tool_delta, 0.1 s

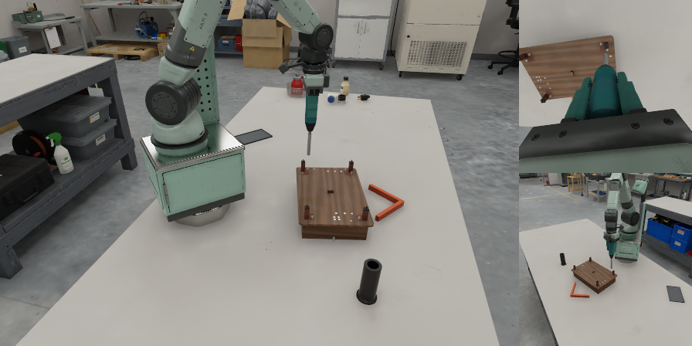R 152 408 1032, 0 100 3, 0 -3 100, 36. Camera 697, -1 52 85, 100 2 0

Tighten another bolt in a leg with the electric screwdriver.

R496509508503500500464
